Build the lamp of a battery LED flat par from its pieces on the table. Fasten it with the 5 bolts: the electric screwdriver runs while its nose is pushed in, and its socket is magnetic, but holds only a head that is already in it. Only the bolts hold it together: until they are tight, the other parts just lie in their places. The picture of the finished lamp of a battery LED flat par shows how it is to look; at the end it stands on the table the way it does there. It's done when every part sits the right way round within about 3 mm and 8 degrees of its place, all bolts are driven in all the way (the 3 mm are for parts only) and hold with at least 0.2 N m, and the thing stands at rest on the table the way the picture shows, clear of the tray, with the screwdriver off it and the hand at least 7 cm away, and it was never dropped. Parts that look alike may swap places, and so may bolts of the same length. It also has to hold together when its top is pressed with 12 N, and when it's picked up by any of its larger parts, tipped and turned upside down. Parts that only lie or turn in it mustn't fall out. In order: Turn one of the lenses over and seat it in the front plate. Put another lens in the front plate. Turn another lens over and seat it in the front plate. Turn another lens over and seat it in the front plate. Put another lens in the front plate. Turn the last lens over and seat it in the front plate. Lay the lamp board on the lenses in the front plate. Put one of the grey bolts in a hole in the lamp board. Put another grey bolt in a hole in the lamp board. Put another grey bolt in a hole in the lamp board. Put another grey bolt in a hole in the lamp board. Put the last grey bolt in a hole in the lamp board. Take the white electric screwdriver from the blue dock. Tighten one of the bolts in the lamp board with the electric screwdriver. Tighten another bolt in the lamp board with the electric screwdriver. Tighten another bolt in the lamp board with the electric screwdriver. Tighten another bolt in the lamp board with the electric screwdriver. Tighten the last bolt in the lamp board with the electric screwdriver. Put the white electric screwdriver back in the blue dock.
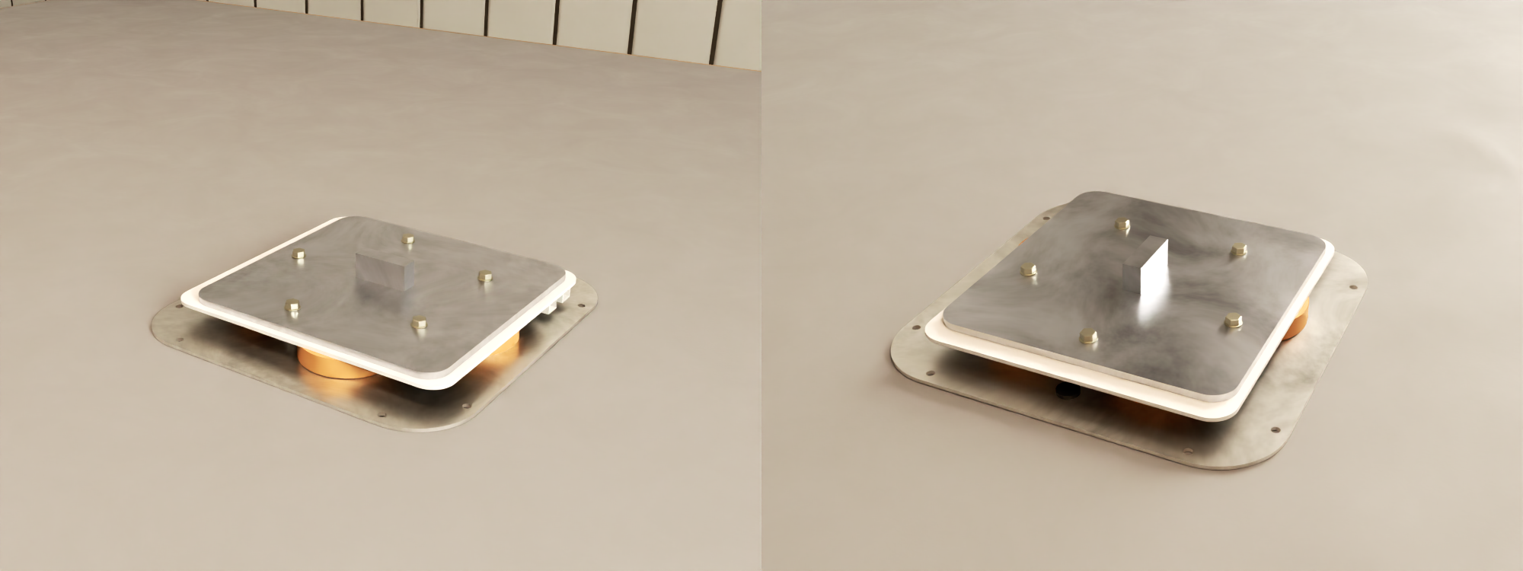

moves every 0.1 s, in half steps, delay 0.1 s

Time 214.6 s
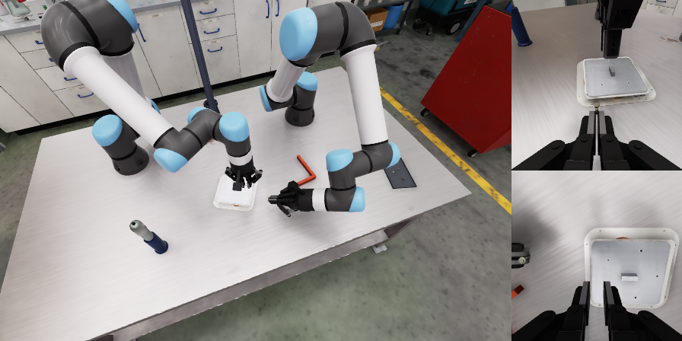C555 R484682362504600498401504514014 L507691351413542525528500596002

R509494494498464499500
R508494495498466499500
R506494494498466499500
R506494494497464501500
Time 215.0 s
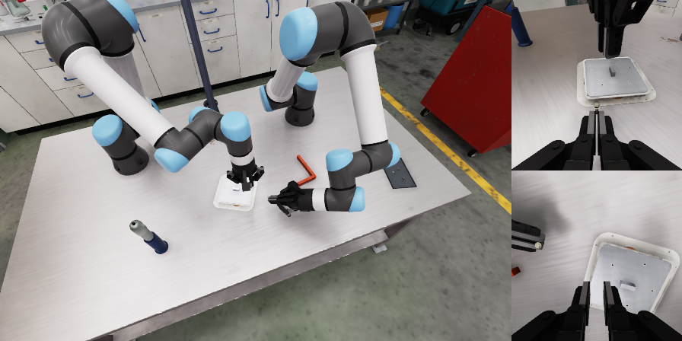C555 R485680361505600498401505487014 L507691351413542525528500596002

R508496495497466501500
R509494496498466499500
R508494495498464499500
R508494495497464498500
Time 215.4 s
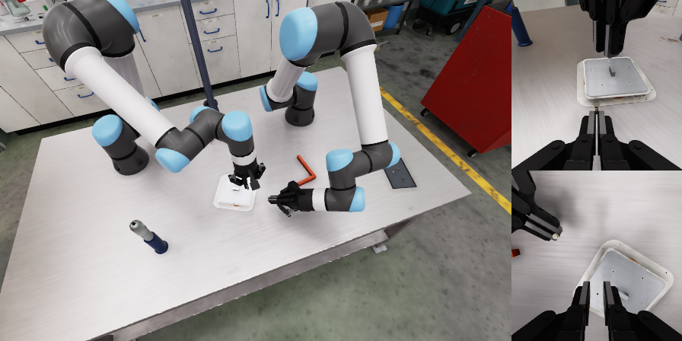C555 R487679360506600497408504460014 L507691351413542525528500596002

R508496495496466500500
R508494495497466501500
R508494495498466499500
R509494494498464499500
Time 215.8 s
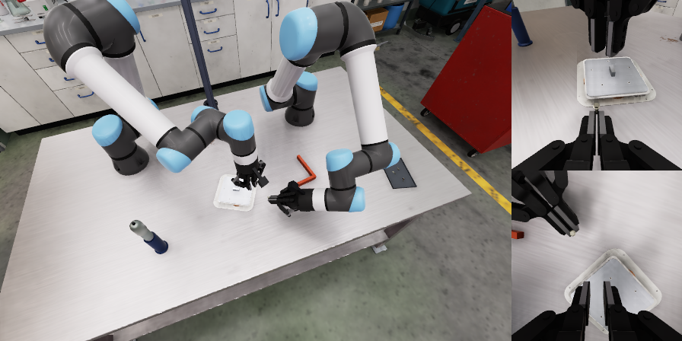C555 R489678359507600497422503437014 L507691351413542525528500596002

R509496494497464501500
R508496495497466501500
R508496495496466500500
R510496495497466498500
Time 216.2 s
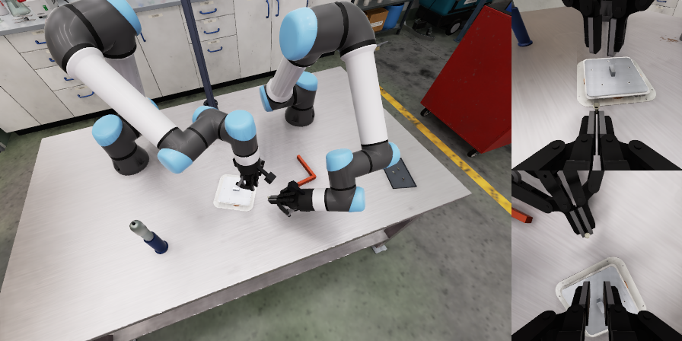C555 R491677358507600497442502419014 L507691351413542525528500596002

R511496493498466499500
R515498490497466501500
R521502489496466500500
R529512487498478499500
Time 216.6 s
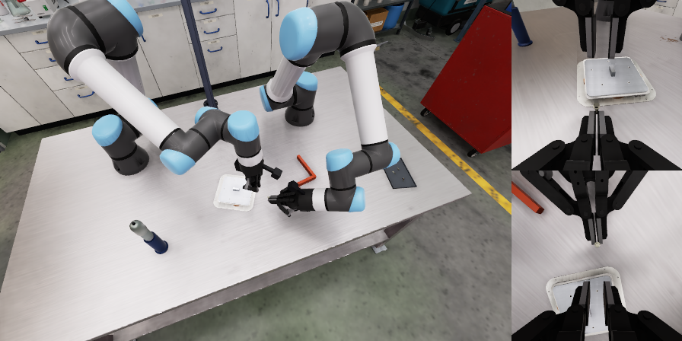C555 R494676356508600497465500406014 L507691351413542525528500596002

R535522484500492500500
R532528486
R523526493
R511514497
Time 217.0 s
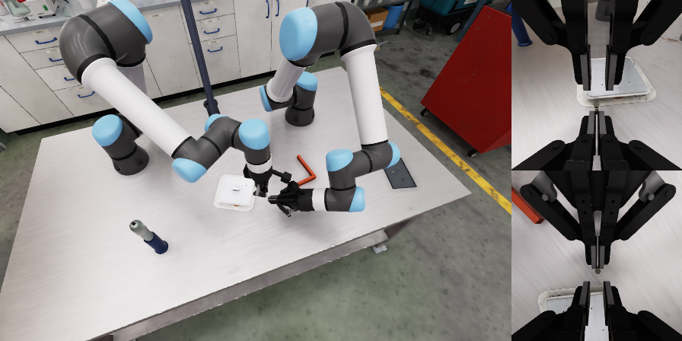C555 R500681353508600497472499404014 L507691351413542525528500596002

R503506499
hold
hold
R500500500
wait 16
R501500498
R502502497
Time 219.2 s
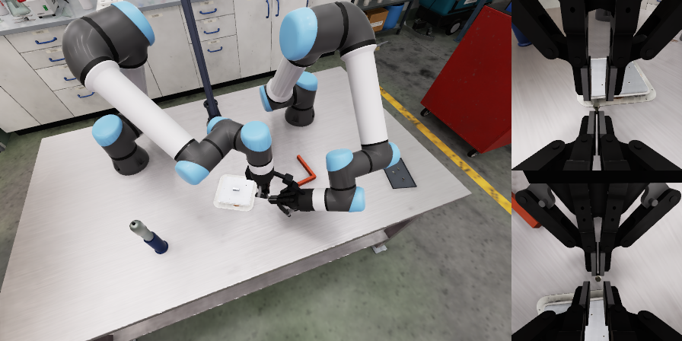C555 R501682353509600497472499404014 L507691351413542525528500596002

R499506497
R500508500
R500508500
R500508500
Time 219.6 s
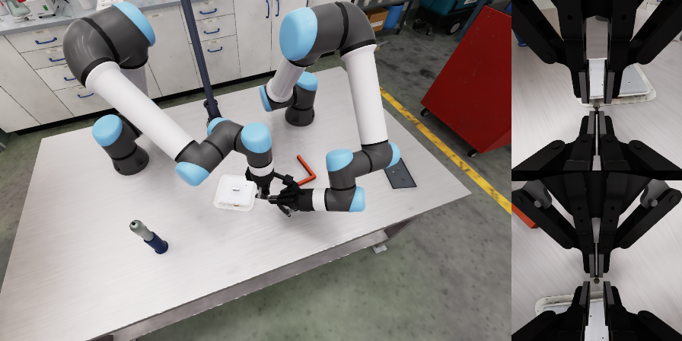C555 R501683352509600497472499404014 L507691351413542525528500596002

R500506500
R500506500
hold
R500502500500500500486
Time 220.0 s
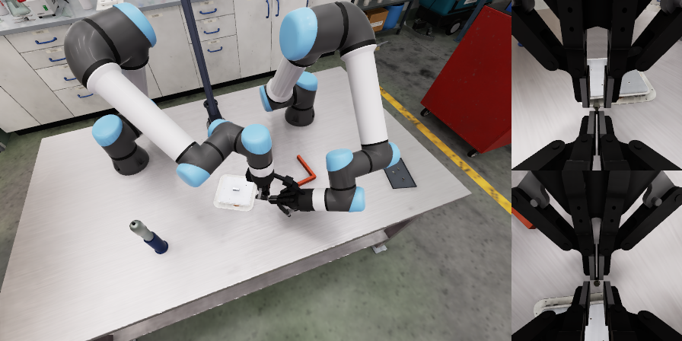C555 R501685352509600497472499404014 L507691351413542525528500596002

hold
hold
hold
hold
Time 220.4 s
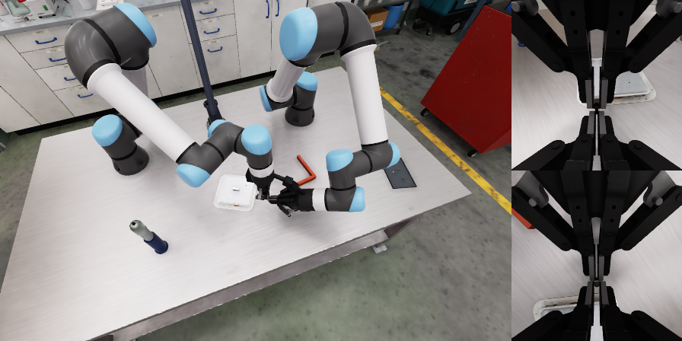C555 R501685352509600497472499404005 L507691351413542525528500596002

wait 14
L500500500500500500514
L500500500500500500510
hold
hold
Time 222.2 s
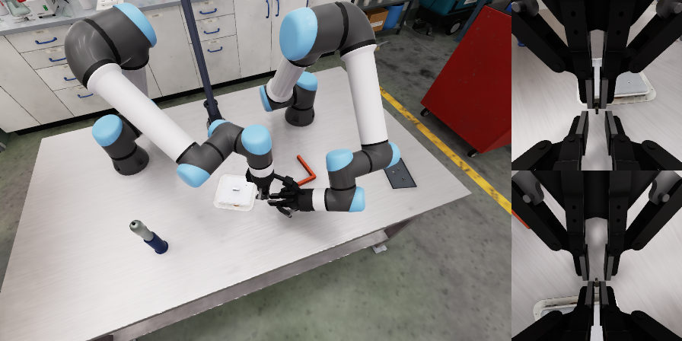C555 R501685352509600497472499404005 L507691351413542525528500596015

hold
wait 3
R500498500 L501500498
R497488501 L515500495
R493476503 L533500492
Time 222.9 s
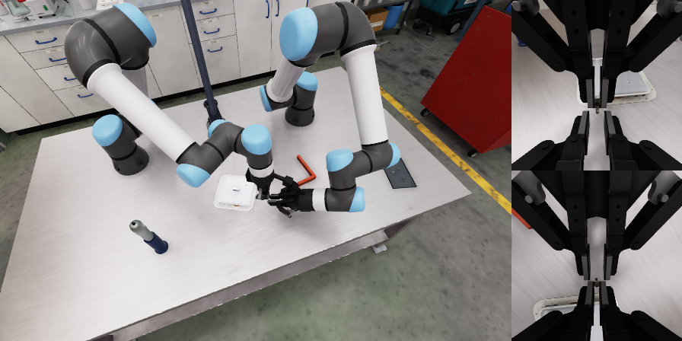C555 R501685352509600497472499404005 L507691351413542525528500596016

R480480509 L557500488
R464494518 L577500488500500500496
R444508527 L594500499496500495500
R429514532 L597502514490502489500
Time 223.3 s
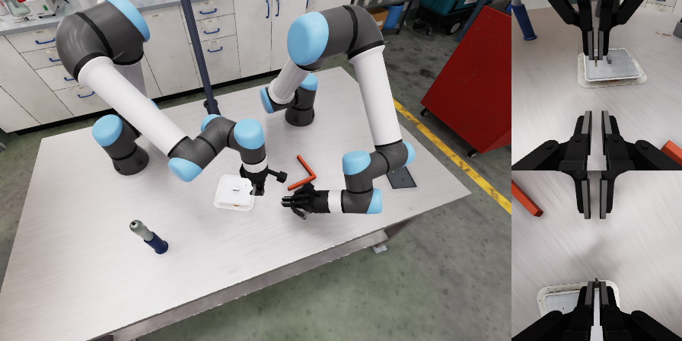C555 R495682355509600497472499404005 L521691348413543524527501596013

R420518536 L596502523483504482500
R418520539 L589502526479506478500
R415520540 L586502529477508472500
R415520540 L583502529477508472500
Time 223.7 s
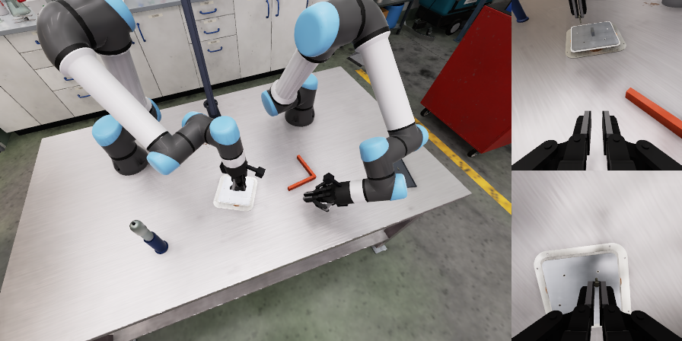C555 R478686363509599497472499404005 L542691354420557520531510595012

R421520538 L581502528477508472500
R429522536 L584502528478510470500
R446526528 L582502527478512470500
R464530518 L580500525478510470500
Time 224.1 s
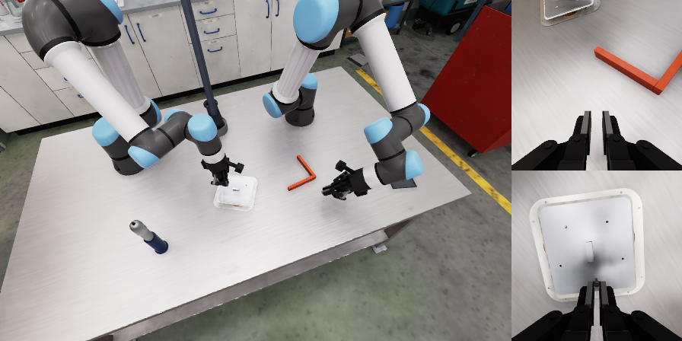C555 R461690371509599497472499404005 L560692360435574513539518590012

R481532507 L582500524478510470500
R493528503 L583500525481512470500
R499516502 L582502527481512470500
L584502528481512470500
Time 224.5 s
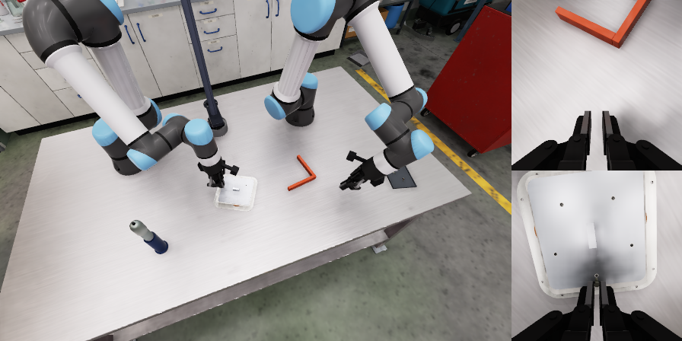C555 R457697373509600497472499404005 L578692366452588505550522583012

L583500529482512468500
L581500528484512469500
L582500527484514469500
L580500525485514467500
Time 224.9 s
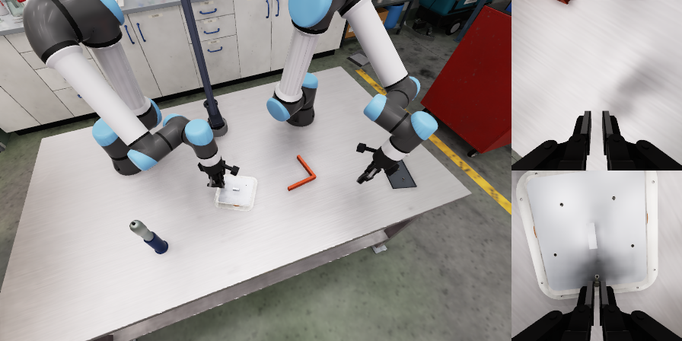C555 R457697373509600497472499404005 L596692372472596496562521576012

L580500525485512467500
L582500527485512467500
L585502526487512467500
L585500526487512467500
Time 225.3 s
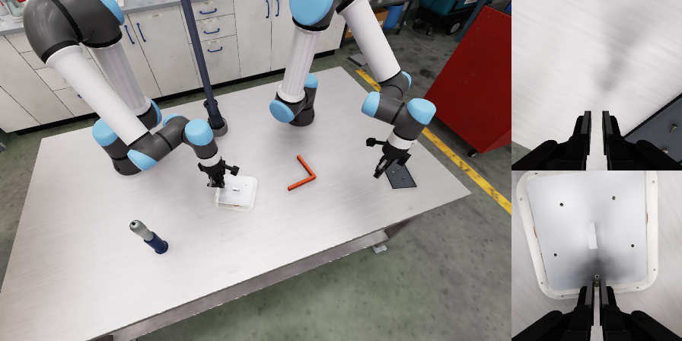C555 R457697373509600497472499404005 L614692378494599487573513567012

L587502530490512470500
L589504531492510474500
L574516524494506482500
L552528515496504491500
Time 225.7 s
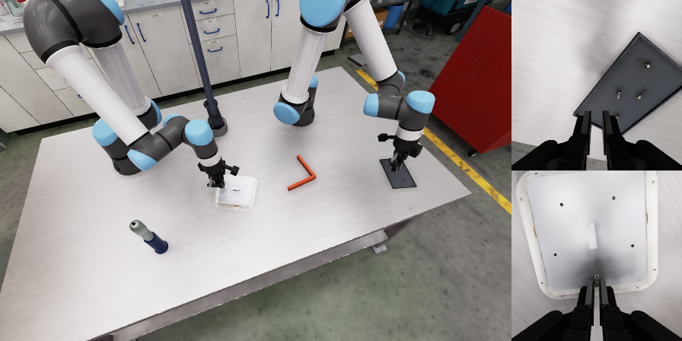C555 R457697373509600497472499404005 L633693384512597480580502560012

L530534509499502495500
L511532505
L502520501
hold
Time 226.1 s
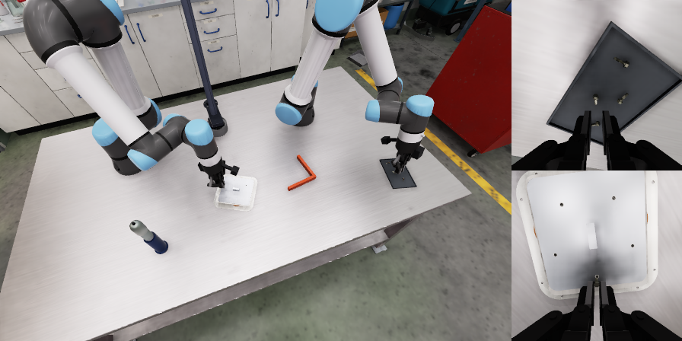C555 R457697373509600497472499404005 L639700386514597479580501559012

hold
hold
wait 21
R498502499
R498506499
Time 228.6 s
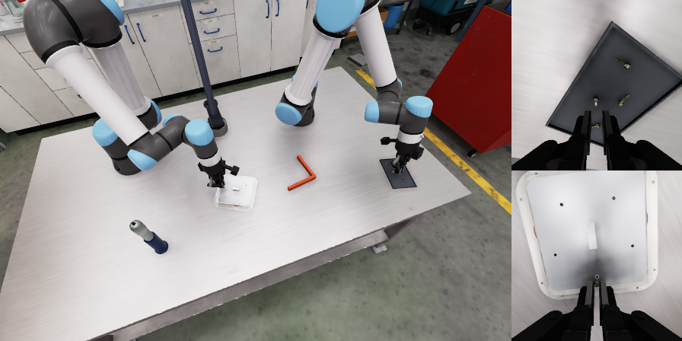C555 R457697373509600497472499404005 L639700386515597479580501559012

R498506499
R500506500
hold
hold
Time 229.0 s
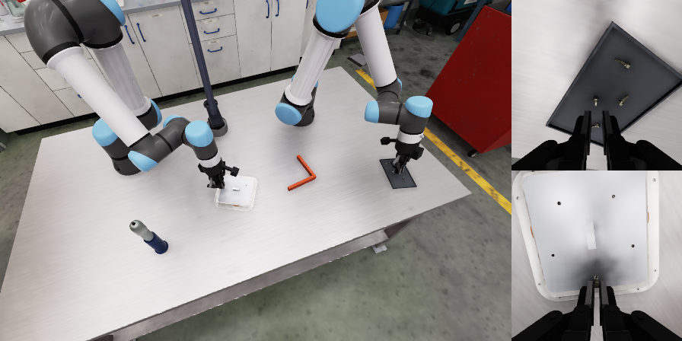C555 R457698373509600497472499404005 L639700386515597479580501559012

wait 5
R500502500
hold
R500504500
R500504500
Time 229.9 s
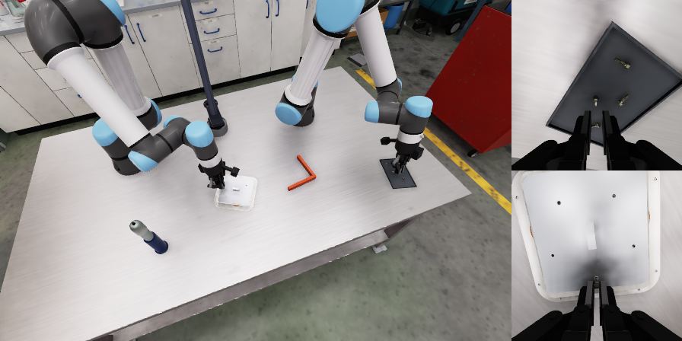C555 R457698373509600497472499404005 L639700386515597479580501559012

R500504500
R500504500
R500504500
R500504500
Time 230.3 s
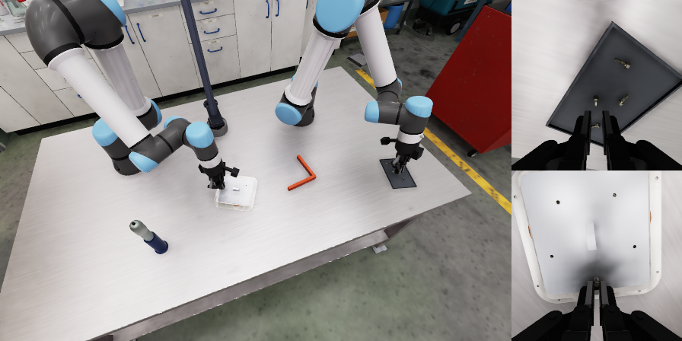C555 R457699373509600497472499404005 L639700386515597479580501559012

R500504500
R500504500
hold
R500502500
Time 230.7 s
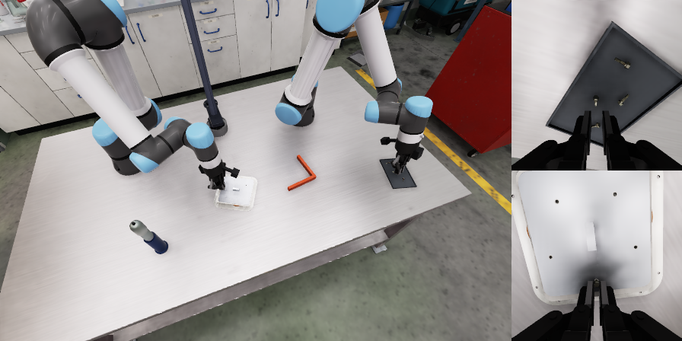C555 R457700373509600497472499404005 L639700386515597479580501559012

R500504500
hold
R500500500
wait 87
L499504497500502500500
L499508497500504500500
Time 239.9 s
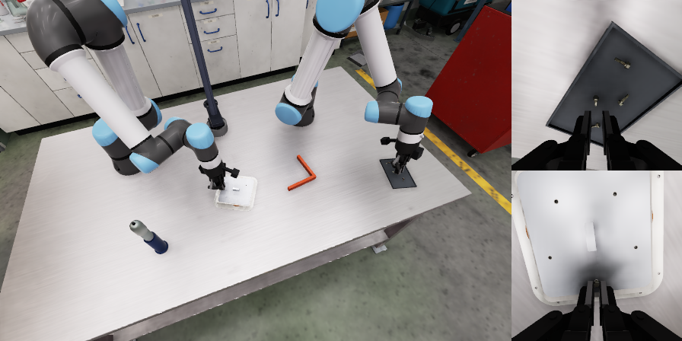C555 R457700373509600497472499404005 L639700386515597479581501559012

L498510499
L500508500
L500508500
L500506500
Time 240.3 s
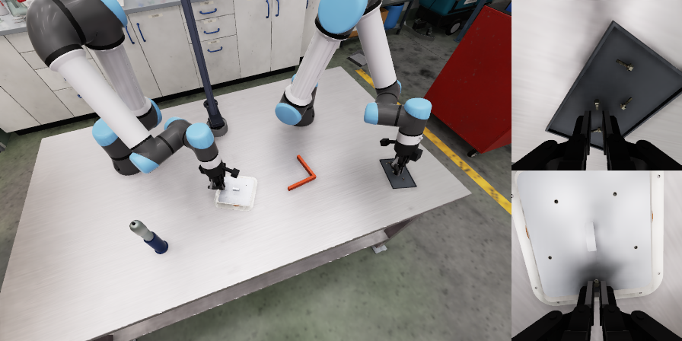C555 R457700373509600497472499404005 L639702386515597479581501558012

L500506500
L500504500
L500504500
L500504500
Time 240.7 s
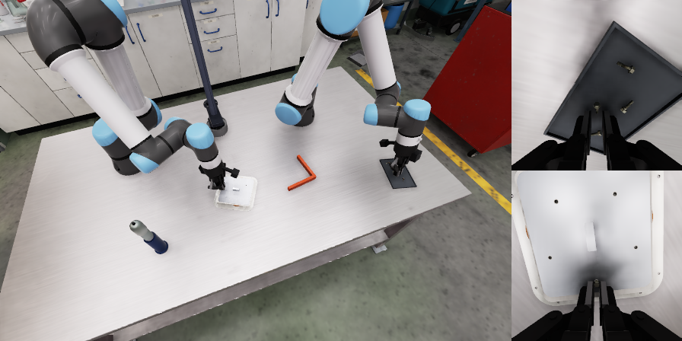C555 R457700373509600497472499404005 L639703386515597479581501558012

hold
L500504500
hold
L500500500
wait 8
L500502500500500500488
hold
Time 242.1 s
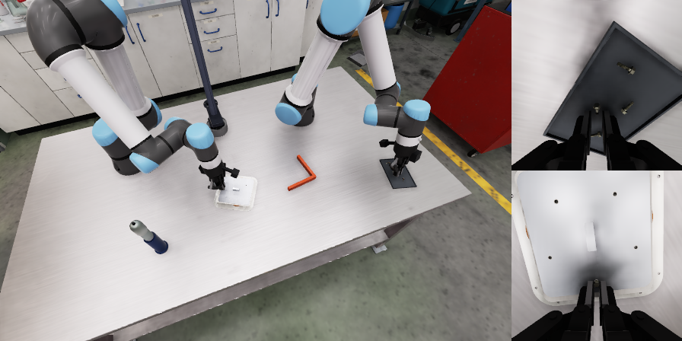C555 R457700373509600497472499404005 L639703386515597479581501558012

hold
hold
hold
hold
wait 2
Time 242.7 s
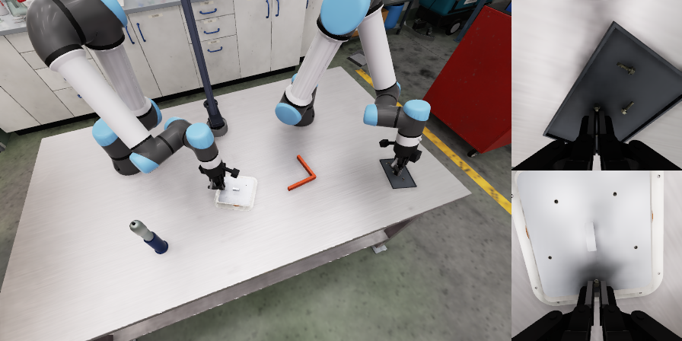C555 R457700373509600497472499404005 L639703386515597479581501558002

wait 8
R500500500500500500514 L500500500
R500500500500500500513 L498486499
L497470498
L483456494
L465448488501498503500
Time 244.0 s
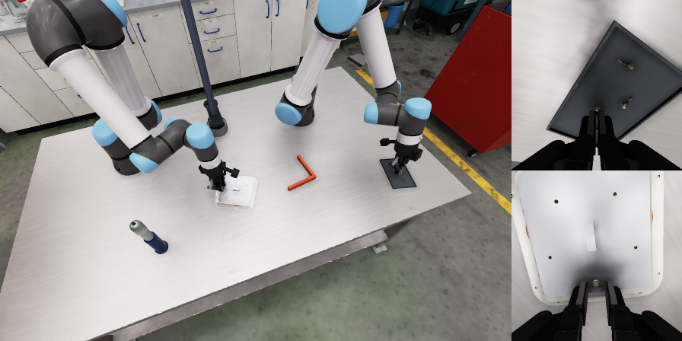C555 R457700373509600497472499404019 L638700386515597479581501558002

R500486500 L439460481505496510500
R504470498500500500495 L415480474507494519500
R518458490 L409494473509490524500
R534450483 L411500474510488530500
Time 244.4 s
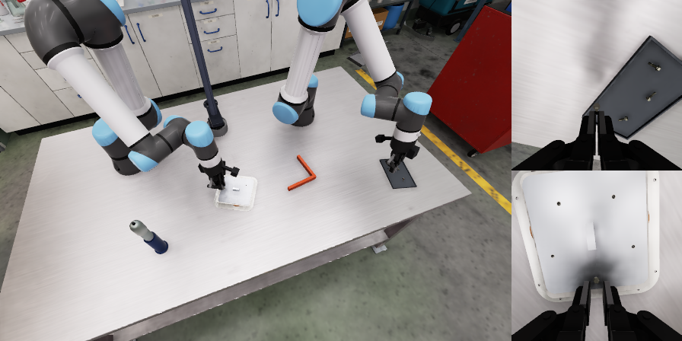C555 R458697372509600497472499404015 L625692381509598482579505561002

R553450474 L412502475514488532500
R570456465 L414502476514488532500
R579460462 L414502476514488532500
R580458460 L414500476515488533500
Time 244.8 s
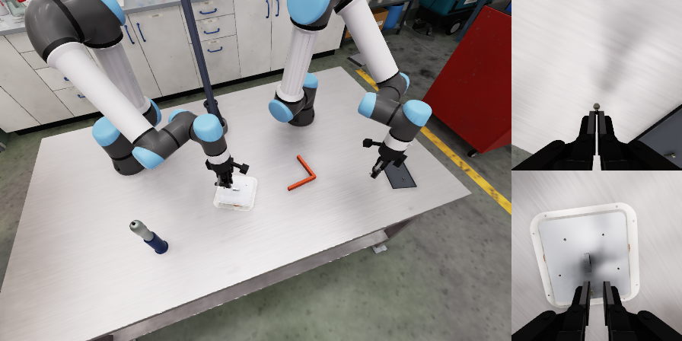C555 R469687367508600496472499404014 L606693376489599490571515569002

R578458461 L417498475516486531500
R578460463 L415498474516486531500
R572472466 L415498474516488531500
R563490470 L416498472518488532500
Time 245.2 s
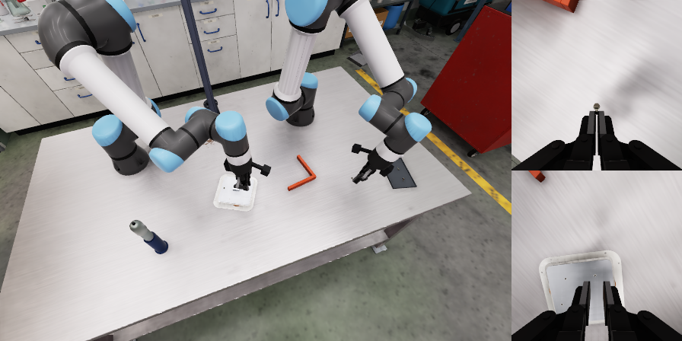C555 R486678359508600497472499404014 L587692370468595500560521577002

R552510476 L418500473519488530500
R544524482 L418498473519488530500
R531528488 L417498475519488530500
R520524494 L417500475520490529500
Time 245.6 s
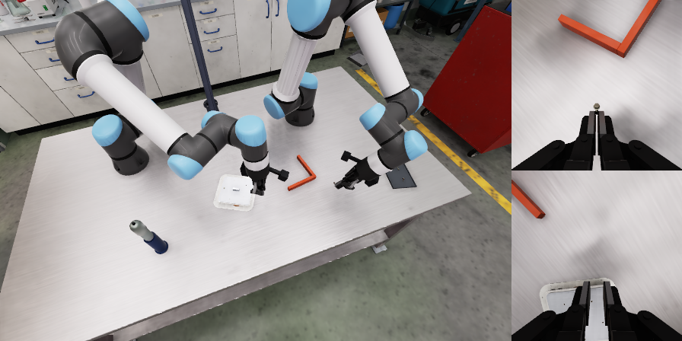C555 R499679353508600497472499404014 L569692364448585508548521585002

R511514497 L416500472522490530500
R503506499 L416498472522490530500
L415498474523490528500
L415500474523492528500
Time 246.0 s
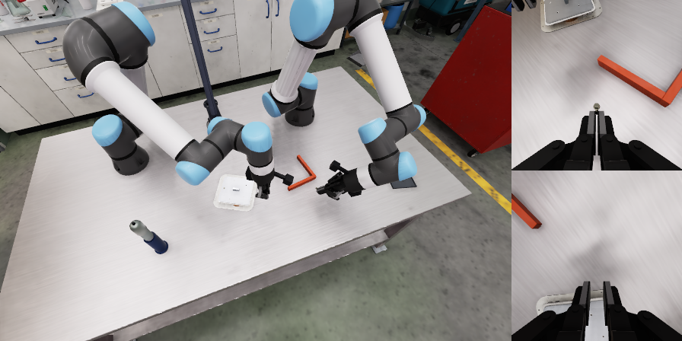C555 R501682352508600497472499404014 L550691359431570516538516591002

L415500474523492528500
L412500472523492528500
L409500473519494523500
L407502476516496519500
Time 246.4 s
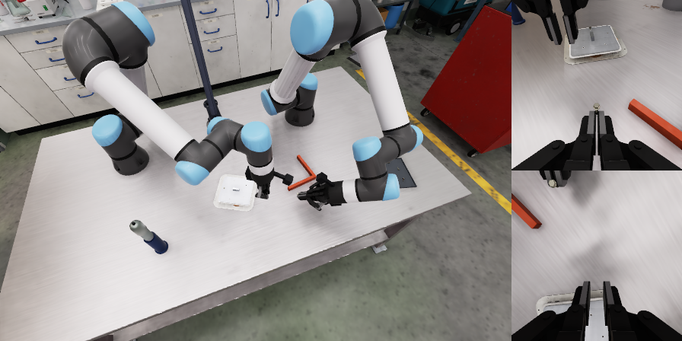C555 R501682352509600497472499404014 L531691353418552523530506595002

L411500485512496512500
L422500497
L440500506
L460500508499498502500
